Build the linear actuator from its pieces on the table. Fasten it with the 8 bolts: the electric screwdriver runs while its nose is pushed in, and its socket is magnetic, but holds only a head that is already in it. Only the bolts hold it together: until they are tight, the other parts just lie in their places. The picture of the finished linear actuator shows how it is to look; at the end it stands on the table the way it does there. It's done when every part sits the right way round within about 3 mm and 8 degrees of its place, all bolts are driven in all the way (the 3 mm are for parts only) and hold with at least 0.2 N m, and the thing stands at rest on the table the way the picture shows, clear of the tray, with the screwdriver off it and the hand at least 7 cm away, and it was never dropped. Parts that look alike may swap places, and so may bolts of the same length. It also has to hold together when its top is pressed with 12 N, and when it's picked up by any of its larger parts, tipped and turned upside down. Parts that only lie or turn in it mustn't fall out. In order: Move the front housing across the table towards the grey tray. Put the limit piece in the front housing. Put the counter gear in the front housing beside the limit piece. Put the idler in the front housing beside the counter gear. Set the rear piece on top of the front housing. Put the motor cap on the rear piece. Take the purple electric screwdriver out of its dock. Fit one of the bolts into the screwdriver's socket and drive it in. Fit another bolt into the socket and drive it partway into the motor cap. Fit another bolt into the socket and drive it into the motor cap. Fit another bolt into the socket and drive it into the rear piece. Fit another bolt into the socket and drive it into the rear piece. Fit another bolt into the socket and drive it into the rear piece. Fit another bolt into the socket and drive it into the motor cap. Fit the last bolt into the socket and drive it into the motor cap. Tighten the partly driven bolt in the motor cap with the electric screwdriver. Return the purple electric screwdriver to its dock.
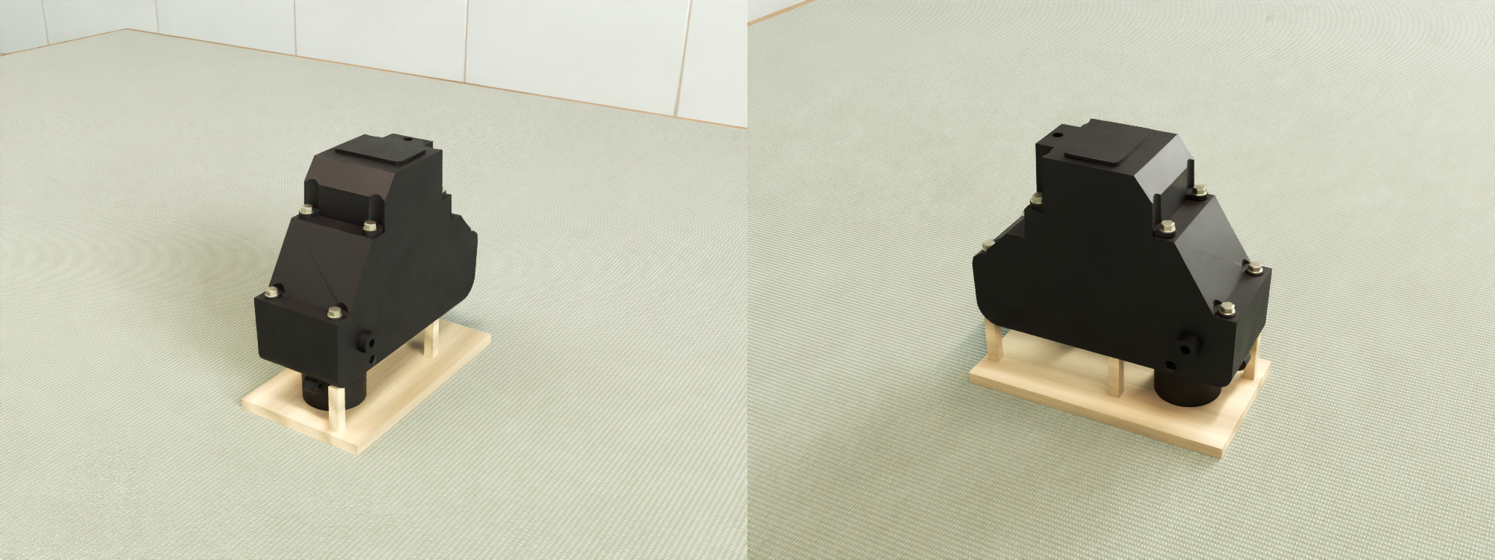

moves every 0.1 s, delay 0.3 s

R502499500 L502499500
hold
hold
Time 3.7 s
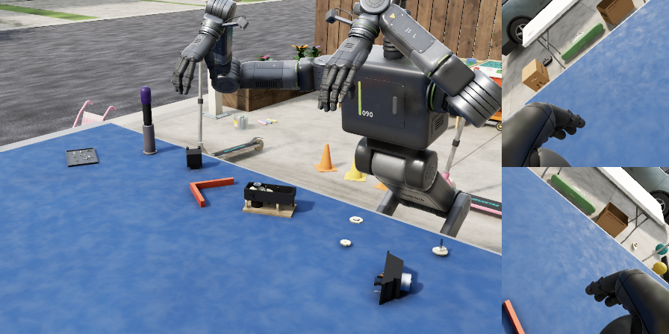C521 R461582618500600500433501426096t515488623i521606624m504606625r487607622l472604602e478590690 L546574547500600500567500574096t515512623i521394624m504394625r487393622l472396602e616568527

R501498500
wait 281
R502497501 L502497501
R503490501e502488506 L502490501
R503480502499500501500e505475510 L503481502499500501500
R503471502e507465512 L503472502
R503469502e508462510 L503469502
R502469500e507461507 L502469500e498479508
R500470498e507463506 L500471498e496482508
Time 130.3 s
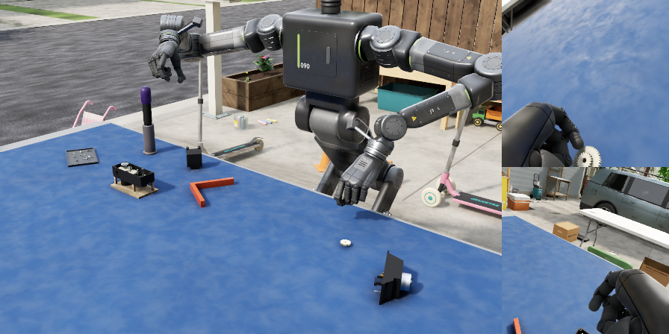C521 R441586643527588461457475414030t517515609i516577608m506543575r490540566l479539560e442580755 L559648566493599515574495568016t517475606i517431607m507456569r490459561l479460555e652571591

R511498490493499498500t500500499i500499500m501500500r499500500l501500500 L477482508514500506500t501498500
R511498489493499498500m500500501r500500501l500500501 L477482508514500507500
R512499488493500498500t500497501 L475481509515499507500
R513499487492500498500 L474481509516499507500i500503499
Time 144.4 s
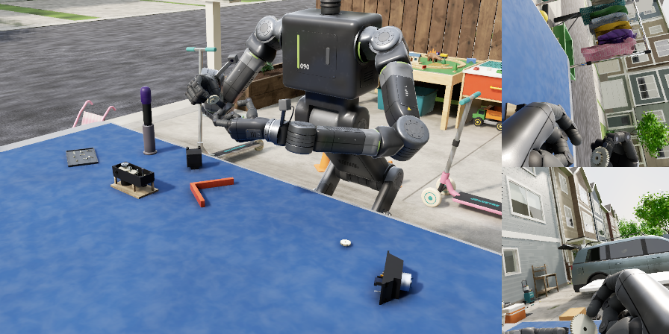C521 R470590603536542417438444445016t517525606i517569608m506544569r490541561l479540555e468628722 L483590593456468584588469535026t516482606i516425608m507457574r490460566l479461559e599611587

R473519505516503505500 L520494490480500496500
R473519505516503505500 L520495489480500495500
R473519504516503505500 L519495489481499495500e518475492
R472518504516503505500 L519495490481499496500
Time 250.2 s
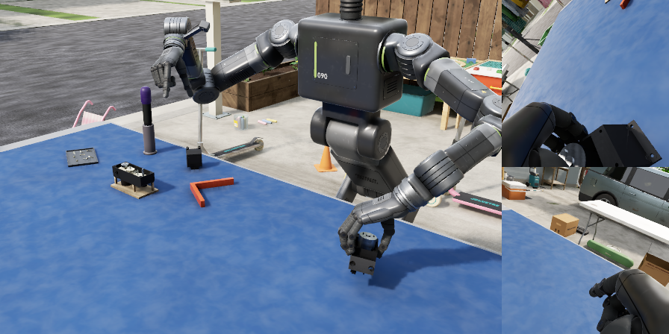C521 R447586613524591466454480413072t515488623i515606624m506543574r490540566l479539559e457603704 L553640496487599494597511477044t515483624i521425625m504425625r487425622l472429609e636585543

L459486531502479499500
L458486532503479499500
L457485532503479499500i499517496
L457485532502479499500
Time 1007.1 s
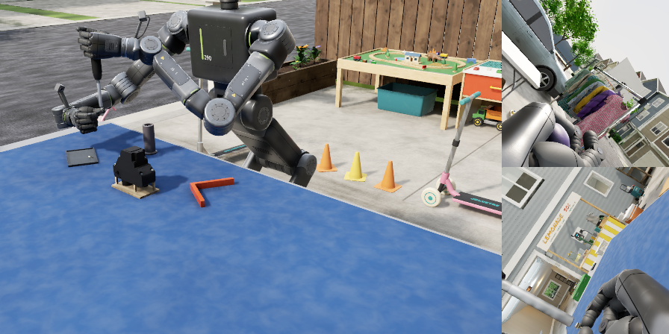C521 R381614663597481488488500401000t517540606i519553608m507544569r490541561l479540556e377618760 L364556672412490546545513589000t535437603i520464569m506465569r491469565l478467559e473613644

hold
Lr499490490
hold
hold
hold
Lm500491491
hold
hold
Lm499490492
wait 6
Ll499492489
hold
hold
Li501491486
hold
hold
Lm500491492
hold
Ll500491489
hold
hold
hold
Lm501490492
hold
hold
hold
hold
hold
Lm500491491
hold
hold
Lm499490492
hold
hold
L502498500500501499500
L502498500500503499500
L502498500501506499500
L502499499502511499500
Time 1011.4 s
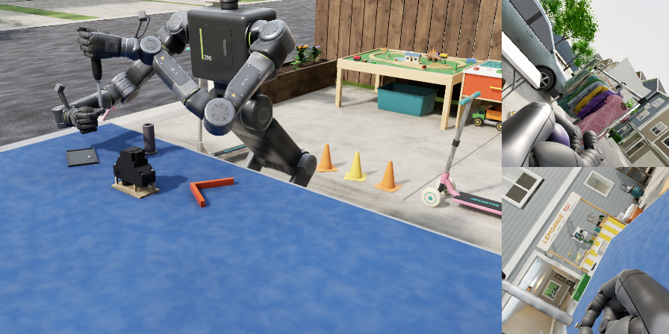C521 R381614663597481488488500401000t517540606i519553608m507544569r490541561l479540556e377618760 L364556672412490546545513589000t535437603i520464569m505465569r491469564l478468559e473613644

L503499498503514498500e512483475
L503499498503516498500
R502498500 L503499498503517498500
L503500499503517497500
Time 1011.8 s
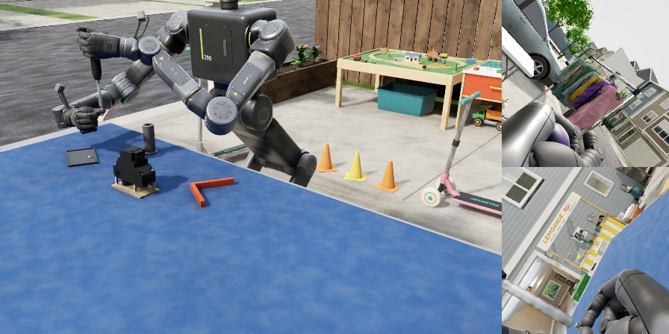C521 R381614663597481488488500401000t517540606i519553608m507544569r490541561l479540556e377618760 L365556672417489555554510584000t535437603i520464569m505465569r491469564l478468559e475611641

R501499501 L503499498503515497500
R501499501 L502498498502511498500m500490492
L502498498501507499500
Li502490487
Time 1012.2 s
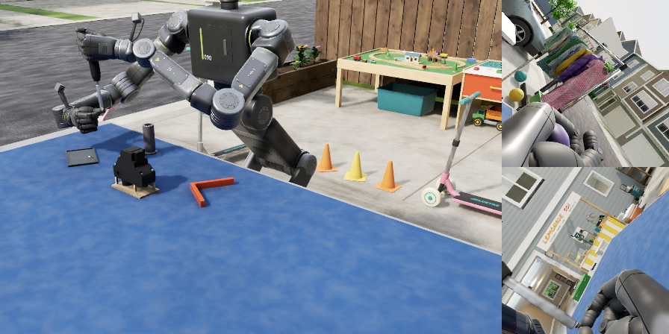C521 R381614663597481488488500401000t517540606i519553608m507544569r490541561l479540556e377618760 L366556673431488571571505570000t535437603i520464569m505465569r491469564l478468559e480603630

R501498500
hold
L502498501499500500500m501491491
hold
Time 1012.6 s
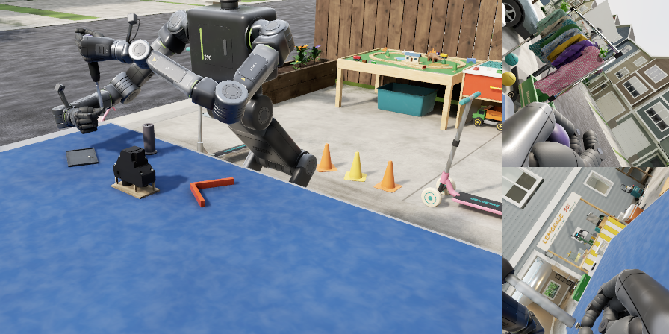C521 R381614663597481488488500401000t517540606i519553608m507544569r490541561l479540556e377618760 L366556672437487577577502564000t535437603i520464569m505465569r491469564l478468559e482596625

hold
hold
hold
Lm500490492
hold
hold
hold
hold
Lm499490492
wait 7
Lm500491491
Li501490487l500491489
hold
hold
Lr499490490
Ll501492490
hold
hold
hold
hold
Lm501490492
hold
Ll500493490
hold
hold
hold
Lm500490492
hold
hold
Li502491486m499491491
hold
hold
hold
hold
hold
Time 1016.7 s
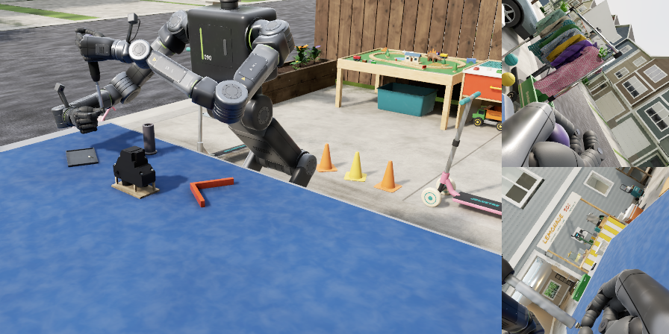C521 R380614663597481488488500401000t517540606i519553608m507544569r490541561l479540556e377618760 L366556672437487577577503564000t535437603i520464569m506465569r491469564l478468559e482596625

Lm500490492
hold
hold
hold
hold
Li501491486
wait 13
Lm501490491
hold
hold
Li501490487
hold
hold
Lm500490492
hold
hold
hold
hold
Lm499491491
hold
Ll500493490
hold
Li502491487
hold
Lm500490492
hold
hold
hold
hold
hold
hold
hold
hold
hold
hold
hold
hold
Lm501491491
hold
hold
hold
Lm500490492
R502497500500499500500
R502497500500498500500
R502497500
hold
R502498501
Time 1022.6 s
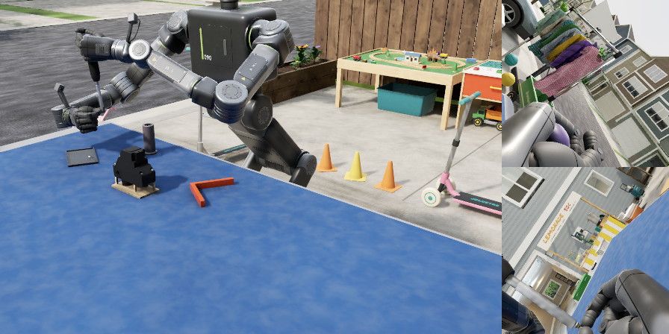C521 R381614663597481489488500401000t517540606i519553608m507544569r490541561l479540556e377618760 L366556672437487577577503564000t535437603i520464569m506465569r491469564l478468559e482596625

Lm499490492
R501498501 Li501490486
hold
R501497500
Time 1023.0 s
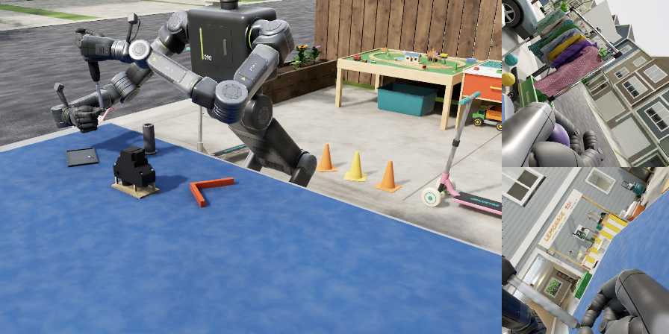C521 R381613664598481490490500401000t517540606i519553608m507544569r490541561l479540556e376618759 L366556672437487577577503564000t535437603i520464569m506465569r491469564l478468559e482596625

hold
hold
hold
Lm500491491
R501499500
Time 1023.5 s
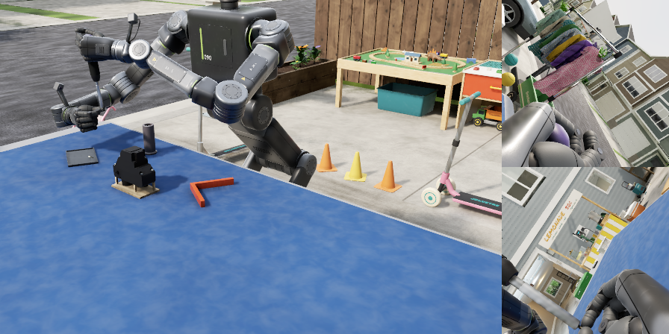C521 R381613664598480490489500401000t517540606i519553608m507544569r490541561l479540556e376618759 L366556672437487577577503564000t535437603i520464569m505465569r491469564l478468559e482596625

R501500500
hold
hold
hold
R502498501
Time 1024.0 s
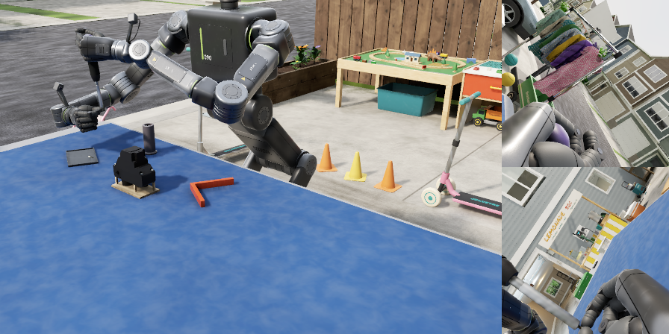C521 R381613664598480490489500401000t517540606i519553608m507544569r490541561l479540556e376618759 L366556672437487577577503564000t535437603i520464569m505465569r491469564l478468559e482596625

hold
R501497500
R501498500
hold
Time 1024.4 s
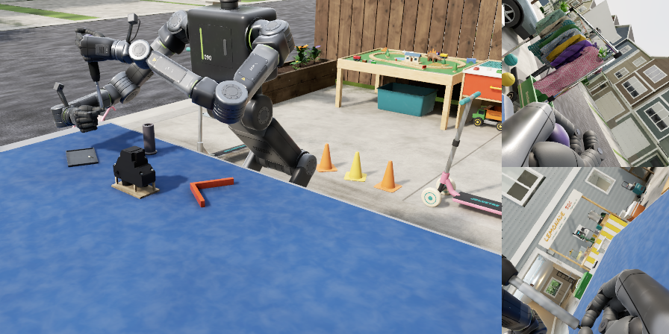C521 R381613664598481490489500401000t517540606i519553608m507544569r490541561l479540556e376618759 L366556672437487577577503564000t535437603i520464569m505465569r491469564l478468559e482596625

Lm501490492
R502500500
R502502500
R502504501
R501505501 Li502490487
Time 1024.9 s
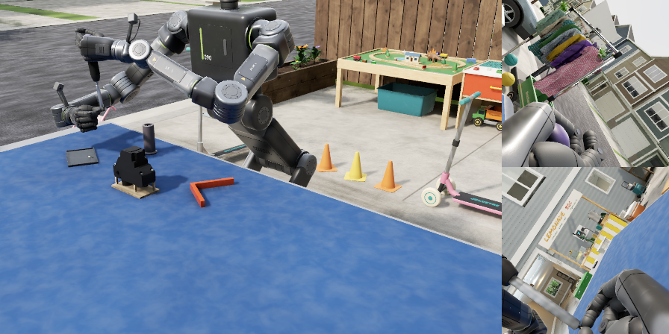C521 R381613664598480490489500401000t517540606i519553608m507544569r490541561l479540556e376618759 L366556672437487577577503564000t535437603i520464569m506465569r491469564l478468559e482596625

R502505501
R502504501 Lm500490492
hold
R501500501t500501500i500499500
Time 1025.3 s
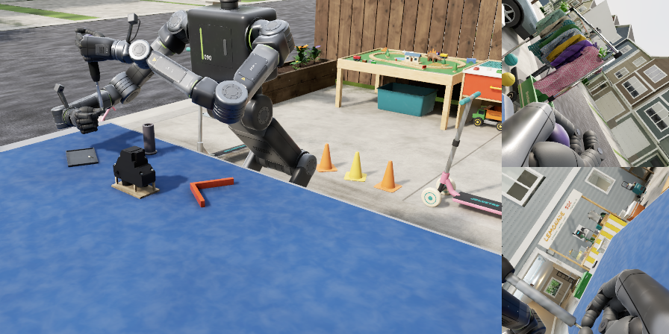C521 R381615664598480490489500401000t517540606i519553608m507544569r490541561l479540556e377618759 L366556672437487577577503564000t535437603i520464569m506465569r491469564l478468559e482596625

hold
Lm499491491
Rt500502499 Ll501493490
hold
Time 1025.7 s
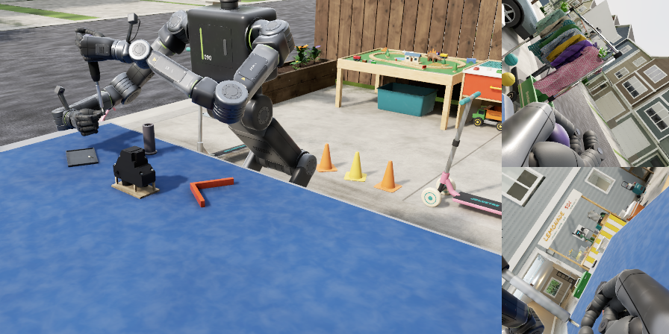C521 R381616664598480490489500401000t517541606i519552608m507544569r490541561l479540556e377619759 L366556672437487577577503564000t535437603i520464569m506465569r491469564l478468559e482596625

hold
hold
Li501490487m500490492
Ll499491490
hold
hold
hold
R502499500
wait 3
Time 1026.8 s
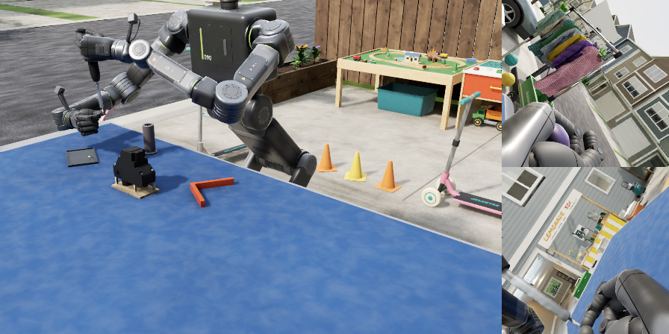C521 R381616664598480490489500401000t517541606i519552608m507544569r490541561l479540556e377619759 L366556672437487577577503564000t535437603i520464569m505465569r491469564l478467559e482596625

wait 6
Li502491486
hold
hold
Lm501491491
Ll500491489
hold
hold
hold
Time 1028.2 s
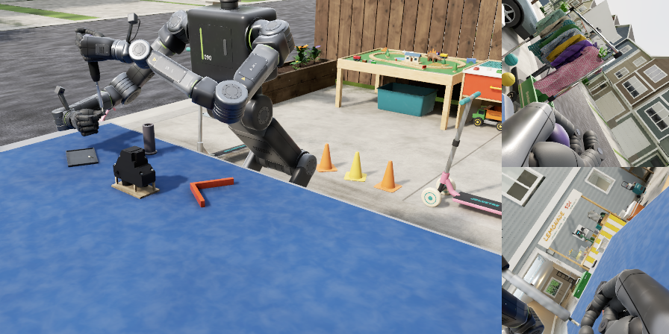C521 R381616664598480490489500401000t517541606i519552608m507544569r490541561l479540556e377619759 L366556672437487577577503564000t535437603i520464569m506465569r491469564l478467559e482596625

Lm500490492
hold
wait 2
Li501490487l500492490
hold
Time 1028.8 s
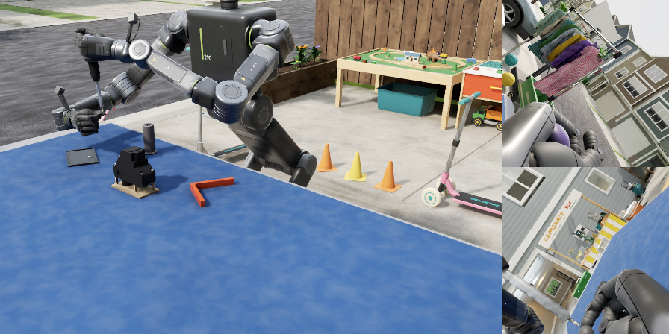C521 R381616664598480490489500401000t517541606i519552608m507544569r490541561l479540556e377619759 L366556672437487577577503564000t536437603i520464569m506465569r491469564l478467559e482596625

Lm499490492
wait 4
Ll499492490
Lm500491491
hold
hold
Lr500490490
hold
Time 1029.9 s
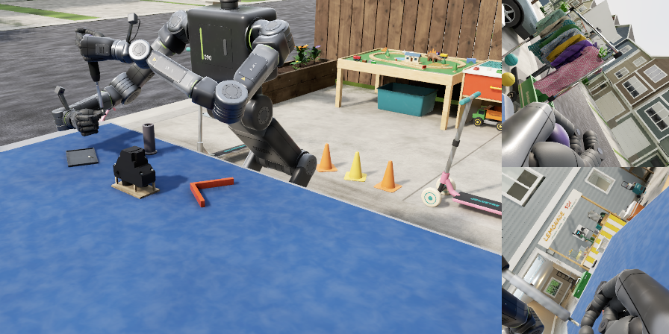C521 R381616664598480490489500401000t517541606i519552608m507544569r490541561l479540556e377619759 L366556672437487577577503564000t535437603i520464569m505465569r491469564l478468559e482596625

Ll500491490
hold
hold
hold
Lr499490490
hold
Lm501490492
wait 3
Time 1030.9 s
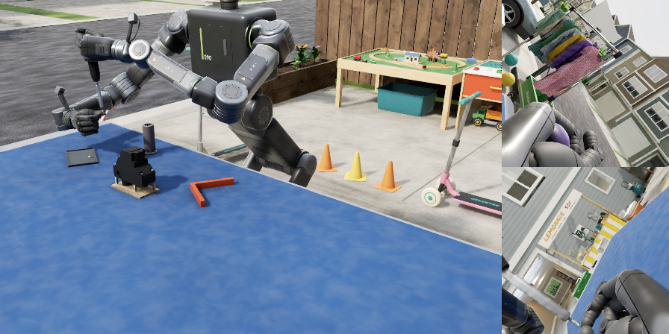C521 R381616664598480490489500401000t517541606i519552608m507544569r490541561l479540556e377619759 L366556672437487577577503564000t535437603i520464569m505465569r491469564l478467559e482596625

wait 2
Lm500490492
Ll500492489
hold
Li502491486
Lm499491491
hold
Lr498490491
hold
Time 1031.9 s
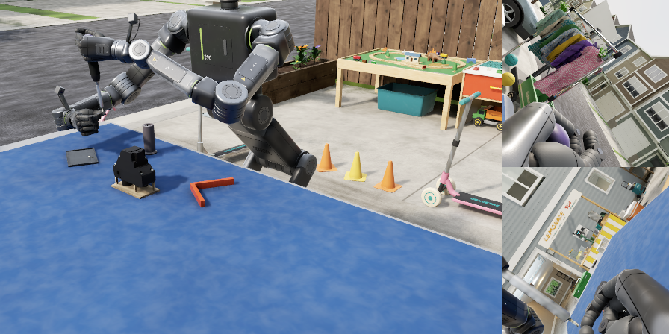C521 R381616664598480490489500401000t517541606i519552608m507544569r490541561l479540556e377619759 L366556672437487577577503564000t536437603i520464569m506465569r491469564l478468558e482596625

Lm500490492
hold
hold
Lr499490490
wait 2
Ll500491490
Li501490487
Lr500490491
hold
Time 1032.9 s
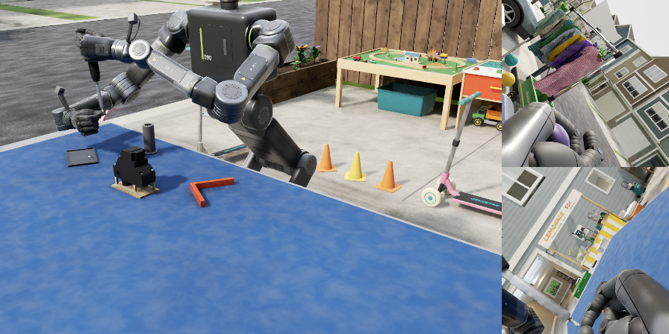C521 R381616664598480490489500401000t517541606i519552608m507544569r490541561l479540556e377619759 L366556672437487577577503564000t536437603i520464569m505465569r491469564l478467558e482596625

Ll500492490
hold
Lr499490490
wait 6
Lm501490491
Ll500493490
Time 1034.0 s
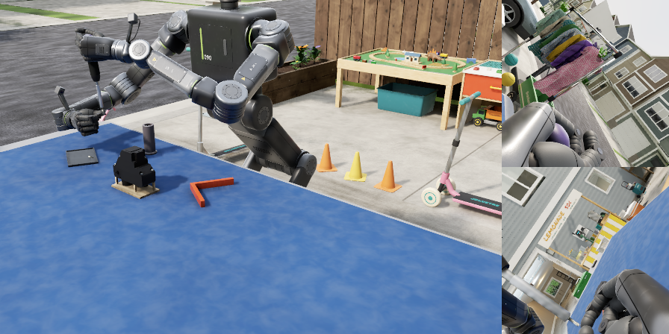C521 R381616664598480490489500401000t517541606i519552608m507544569r490541561l479540556e377619759 L366556672437487577577503564000t535437603i520464569m505465569r491469565l478467559e482596625

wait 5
Lm500490492
hold
hold
Lm499491491
hold
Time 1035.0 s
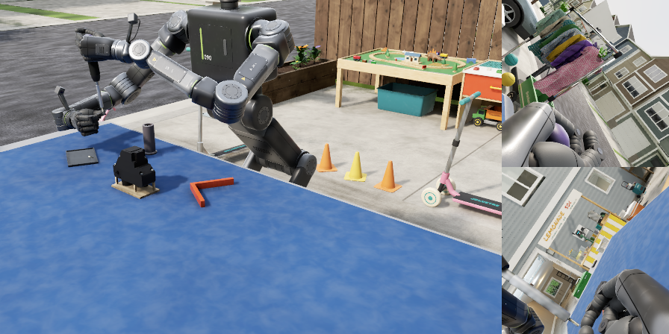C521 R381616664598480490489500401000t517541606i519552608m507544569r490541561l479540556e377619759 L366556672437487577577503564000t535437603i520464569m506465569r491469565l478467559e482596625

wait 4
Lm500490492l501493490
hold
hold
Li502491486
Ll500493490
hold
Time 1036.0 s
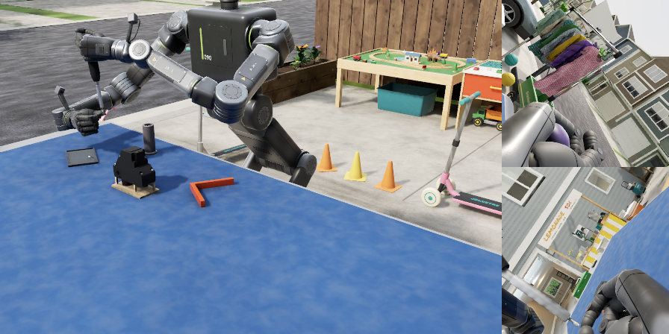C521 R381616664598480490489500401000t517541606i519552608m507544569r490541561l479540556e377619759 L366556672437487577577503564000t535437603i520464569m505465569r491469565l478467559e482596625

hold
hold
Lr498490490
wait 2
Lr499490490
hold
Lm501491491
R499499500m500500501r500500501 L501497500
R496501501t500499500i500502500m500500502r500500502l500499501 L501495500
R495501501501501503500t500497500i499504500m500499504l500500502 L502492499e499493496
R496500499502501508500t500496500i499504500r500500502l500500502 L503490498499499500500
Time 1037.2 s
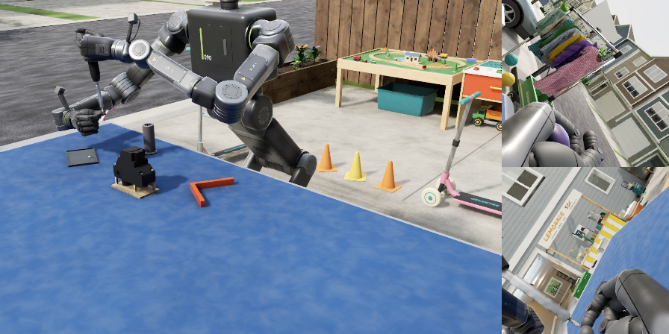C521 R381616664598480490489500401000t517541606i519552608m507544569r490541561l479540556e377619759 L366556672437487577577503564000t536437603i520464569m506465569r491469564l478468559e482596625

R502497497503502513500m499500502r500500502l500500502 L506491493499497500500m500490492e503496496
R510494495504503517500m499500502r500500502 L510495487499495500500
R516492494505503519500i500501500r500500502 L515500480498492500500i501490487r500490490
R517491494506503519500m500500501l500499501 L517503475498491500500
